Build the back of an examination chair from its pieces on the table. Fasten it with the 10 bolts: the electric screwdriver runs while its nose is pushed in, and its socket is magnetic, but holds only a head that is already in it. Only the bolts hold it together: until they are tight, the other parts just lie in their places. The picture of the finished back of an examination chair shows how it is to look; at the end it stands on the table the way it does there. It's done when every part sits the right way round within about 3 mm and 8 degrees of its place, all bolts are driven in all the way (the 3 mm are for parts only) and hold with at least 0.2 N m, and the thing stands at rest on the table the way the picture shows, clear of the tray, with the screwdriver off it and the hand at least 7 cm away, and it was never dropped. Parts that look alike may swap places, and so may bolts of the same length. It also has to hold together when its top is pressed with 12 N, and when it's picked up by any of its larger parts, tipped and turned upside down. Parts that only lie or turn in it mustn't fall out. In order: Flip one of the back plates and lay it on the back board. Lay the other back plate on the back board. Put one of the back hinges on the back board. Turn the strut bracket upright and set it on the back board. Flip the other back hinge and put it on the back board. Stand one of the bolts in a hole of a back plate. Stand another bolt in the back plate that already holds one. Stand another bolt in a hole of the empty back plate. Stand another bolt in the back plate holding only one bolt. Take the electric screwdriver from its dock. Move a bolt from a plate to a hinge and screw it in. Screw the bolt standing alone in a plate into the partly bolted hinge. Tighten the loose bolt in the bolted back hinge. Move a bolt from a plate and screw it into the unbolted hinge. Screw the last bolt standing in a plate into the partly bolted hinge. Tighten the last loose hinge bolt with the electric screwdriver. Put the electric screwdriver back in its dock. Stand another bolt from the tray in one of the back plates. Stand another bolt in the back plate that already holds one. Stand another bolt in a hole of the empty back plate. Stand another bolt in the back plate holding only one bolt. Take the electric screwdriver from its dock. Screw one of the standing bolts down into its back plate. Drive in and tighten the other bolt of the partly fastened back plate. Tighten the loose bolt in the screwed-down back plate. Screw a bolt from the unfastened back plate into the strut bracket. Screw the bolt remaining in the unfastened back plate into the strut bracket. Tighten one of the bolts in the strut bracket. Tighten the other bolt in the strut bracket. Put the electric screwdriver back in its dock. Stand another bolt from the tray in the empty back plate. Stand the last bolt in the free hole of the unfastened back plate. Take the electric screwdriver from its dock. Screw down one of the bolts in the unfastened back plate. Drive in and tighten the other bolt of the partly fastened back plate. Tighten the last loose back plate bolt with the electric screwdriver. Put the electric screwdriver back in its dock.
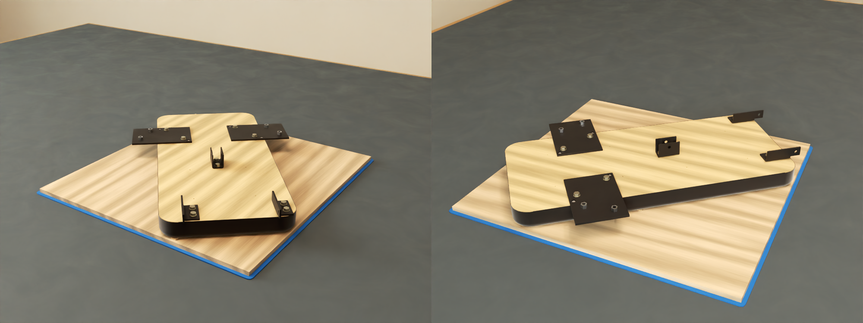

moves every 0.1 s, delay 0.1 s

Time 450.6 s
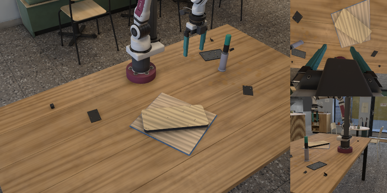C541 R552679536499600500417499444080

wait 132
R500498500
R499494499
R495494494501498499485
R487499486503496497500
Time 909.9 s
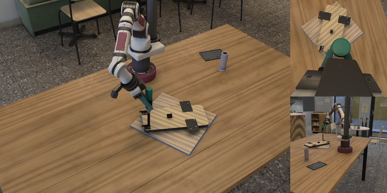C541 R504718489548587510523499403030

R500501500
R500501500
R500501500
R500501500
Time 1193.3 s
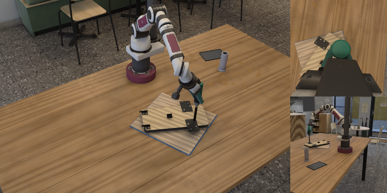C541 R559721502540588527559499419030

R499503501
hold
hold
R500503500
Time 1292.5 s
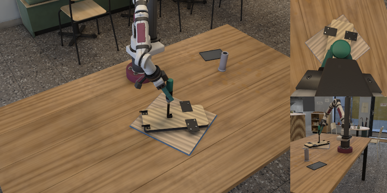C541 R527721507548587510523498403030

R500494500
R500493500
R501494499
R502496499
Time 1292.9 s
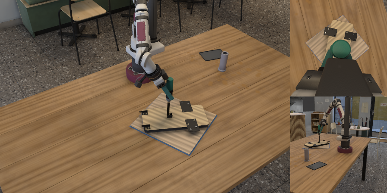C541 R527719507547588510523498403030

R504497500
R507498501
R509499501
R508500500
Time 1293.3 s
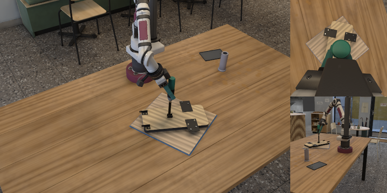C541 R530718507546588510523499403030

R506501500
R503502500
R501503500
R500504500
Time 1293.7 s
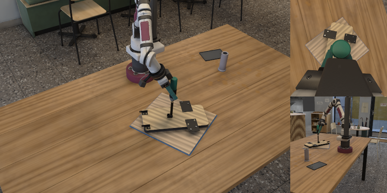C541 R532719507547588510523499403030

R499504500
R499503500
hold
R500501500
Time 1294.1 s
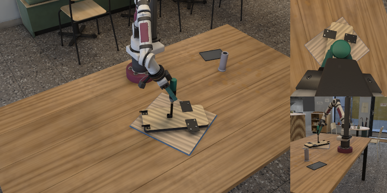C541 R531720507548587510523498403030

hold
hold
hold
hold
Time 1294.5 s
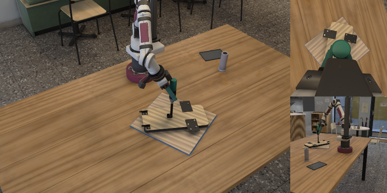C541 R531721507548587510523498403030

hold
hold
hold
hold
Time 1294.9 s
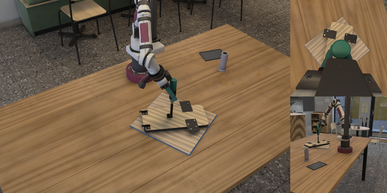C541 R531721507548587510523498403030

hold
hold
hold
hold
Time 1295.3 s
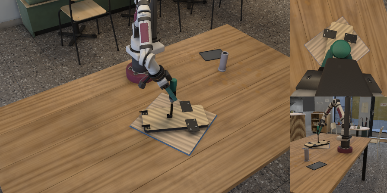C541 R531721507547587510523498403030

hold
hold
hold
hold
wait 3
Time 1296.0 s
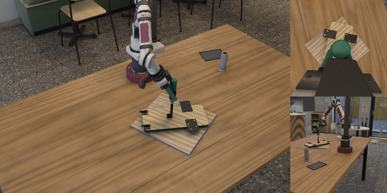C541 R531721507547587510523498403030

hold
hold
hold
hold
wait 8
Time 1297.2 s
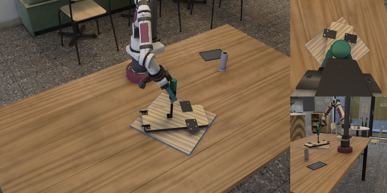C541 R531721507547587510523498403030

hold
hold
hold
hold
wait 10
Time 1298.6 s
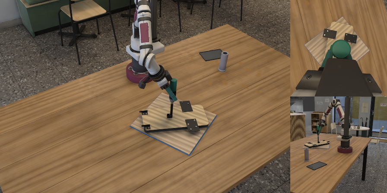C541 R531721507547587510523498403030

hold
hold
hold
hold
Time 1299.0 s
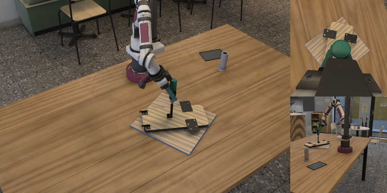C541 R531721507547587510523498403030

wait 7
R500500500
R500501500
R500503500
R500504500
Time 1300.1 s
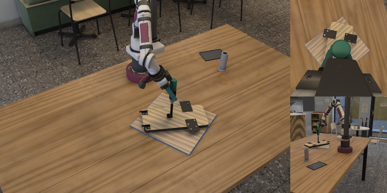C541 R531721507547587510523498403030

hold
hold
hold
R500503500
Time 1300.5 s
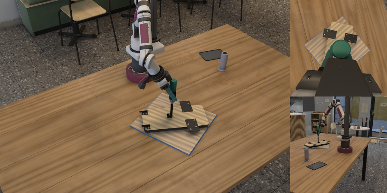C541 R531721507548587510523498403030

hold
hold
hold
hold
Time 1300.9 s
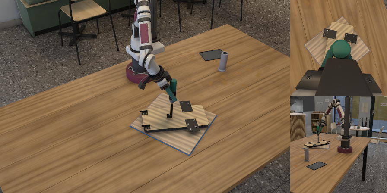C541 R531721507548587510523498403030

hold
R500503500
hold
hold
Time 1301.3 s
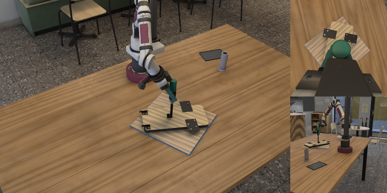C541 R531722507548587510523498403030

R501503500
hold
hold
hold
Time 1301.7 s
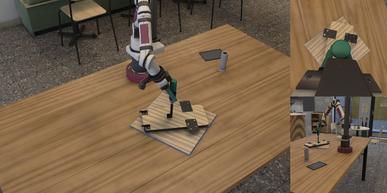C541 R531722507547587510524498403030

hold
hold
hold
hold
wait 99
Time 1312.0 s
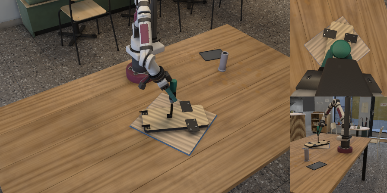C541 R531722507547587510523499403030

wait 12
R500501500
R500497500
R500494500
R500493500
R499491500
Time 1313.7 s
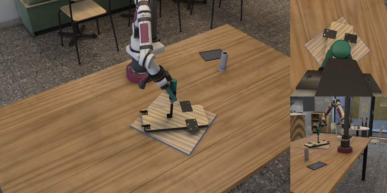C541 R531721507547588510523498403030

R498494500
R496496499
R494498499
R492499500
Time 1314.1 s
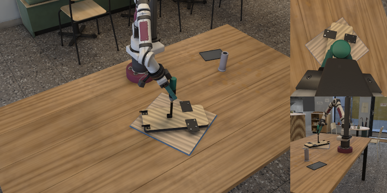C541 R531719507548587510523498403030

R491500499
R492501499
R495502499
R498502499
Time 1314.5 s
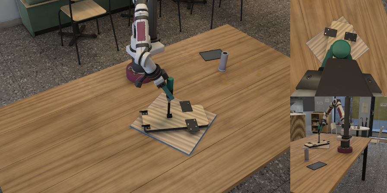C541 R528719507548587510523498403030

R500502499
R500503499
hold
R500502500
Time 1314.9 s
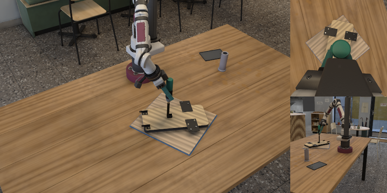C541 R527720507548587510523499403030

hold
hold
hold
hold
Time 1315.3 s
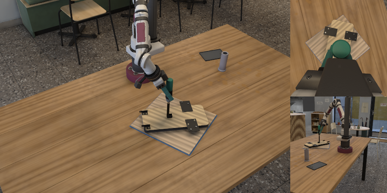C541 R527720507548587510523498403030

hold
hold
hold
hold
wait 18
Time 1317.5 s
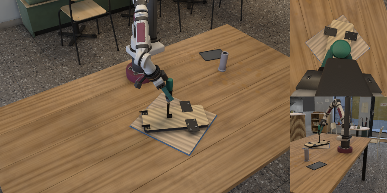C541 R527720507548587510523498403030

hold
hold
hold
hold
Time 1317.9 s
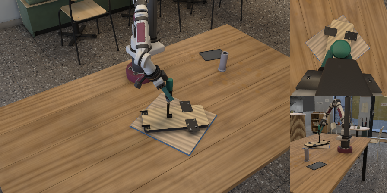C541 R527720507548587510523498403030

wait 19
R501503500
R501505500
R500505500
R500504500
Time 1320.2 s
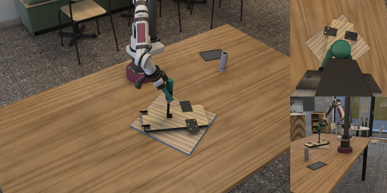C541 R527721507548587510523498403030

hold
hold
hold
hold
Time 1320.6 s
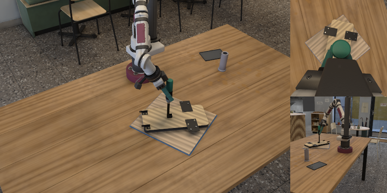C541 R527721507548587510523498403030

hold
hold
R501504500
hold
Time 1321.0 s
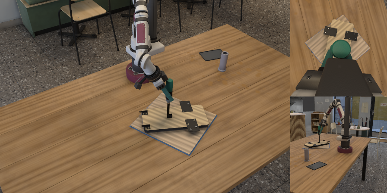C541 R527721507548587510523498403030

hold
hold
hold
hold
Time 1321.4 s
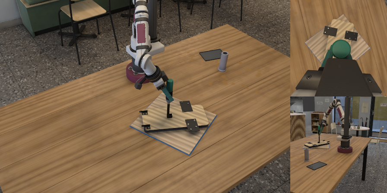C541 R527721507547587510524498403030

hold
hold
hold
hold
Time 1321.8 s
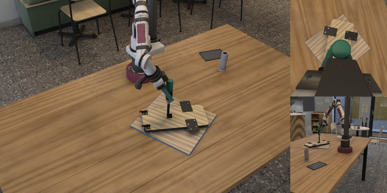C541 R527721507547587510524498403030

hold
hold
hold
hold
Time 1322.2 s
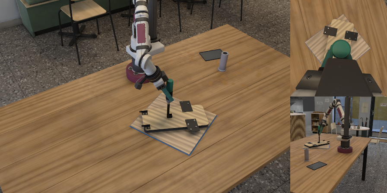C541 R527721507547587510524498403030

hold
hold
hold
hold
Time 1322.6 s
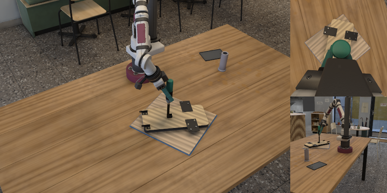C541 R527721507547587510523498403030

hold
hold
hold
hold
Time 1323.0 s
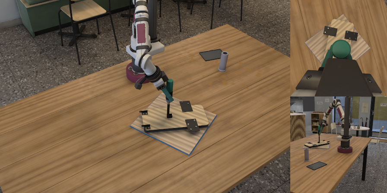C541 R527721507547587510523498403030

hold
hold
hold
R500500500
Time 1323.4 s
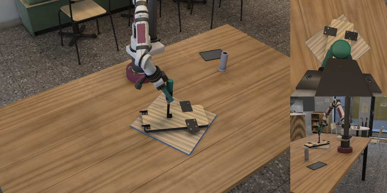C541 R527721507547587510523498403030

R500498499
hold
hold
R500501500
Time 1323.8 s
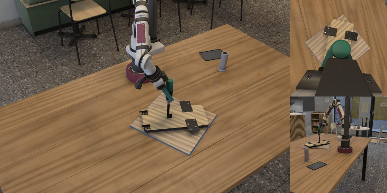C541 R527721507548587510523499403030

R500503499
R500504499
hold
R500502499
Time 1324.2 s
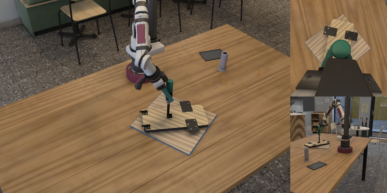C541 R527722507548587510524498403030

hold
hold
R500503499
hold
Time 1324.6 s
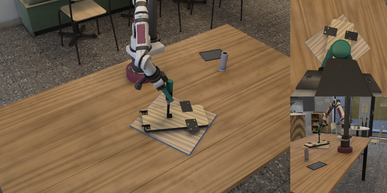C541 R527722507548587510524499403030

hold
hold
R500502499
hold
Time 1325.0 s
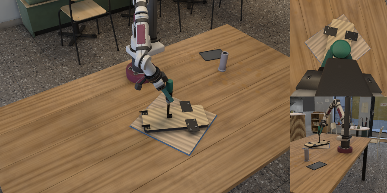C541 R527722507548587511524499403030

hold
hold
hold
hold
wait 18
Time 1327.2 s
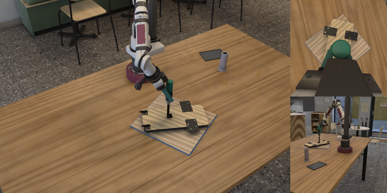C541 R527722507548587510523499403030

hold
hold
R500503500499500500500
hold
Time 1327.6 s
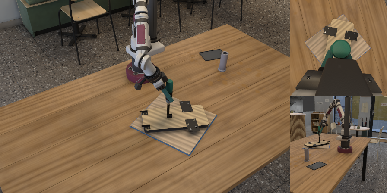C541 R527722507548587510523499403030

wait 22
R500502499
R500498500
R501493500
R506486501
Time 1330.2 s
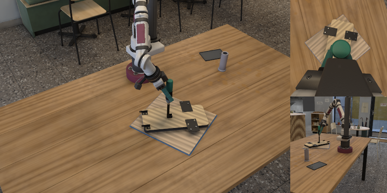C541 R527721507548587510523498403030

R514477502500499501500
R527480506500497501500
R539487511500496501500
R546490515500496502500
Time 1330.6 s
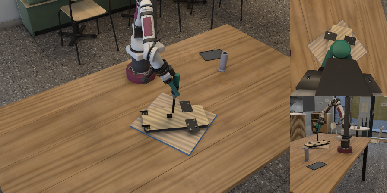C541 R536714509545589511526499403030

R547491518500495502500
R546492521500495501500
R545493523499496501500
R543493526499496500500
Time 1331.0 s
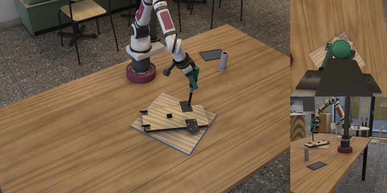C541 R557710517541590513533499406030

R540492528500496500500
R539490530500496500500
R539489532500496500500
R539489535500496499500
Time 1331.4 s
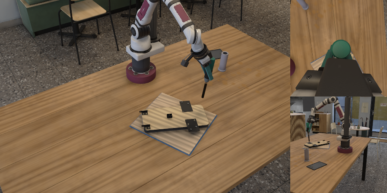C541 R575707529538591514538498408030

R538490537500496499500
R536491540500496499500
R532491543500496498500
R529492546501496498500
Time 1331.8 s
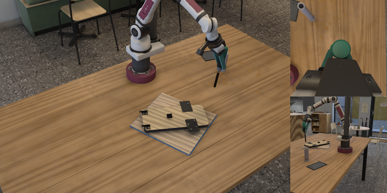C541 R591703546537591515544497410030

R528492548501496498500
R527492549501496498500
R525493549501496498500
R522491550502496498500
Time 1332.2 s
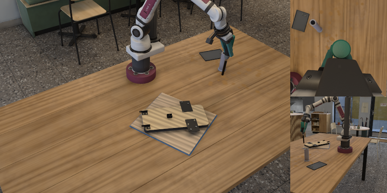C541 R601700564538591517548497412030

R519488552502496498500
R516488552502496498500
R513489551502496498500
R509491550503496498500
